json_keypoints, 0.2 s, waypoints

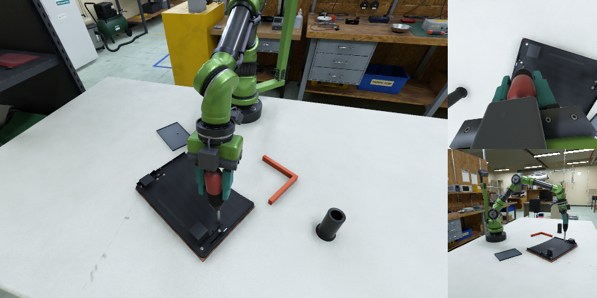R 427 -338 172, 18 -16 -97, -71 -71 -2, 41. Camera 678 -441 542, -65 33 -69, 47 88 -2
{"arm": {"points": [404.8, -319.0, 287.9, 448.3, -316.9, 172.0, 405.5, -359.9, 171.1]}}

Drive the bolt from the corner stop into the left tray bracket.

{"arm": {"points": [404.5, -318.3, 288.5, 444.5, -319.7, 172.5, 408.8, -355.7, 171.7]}}
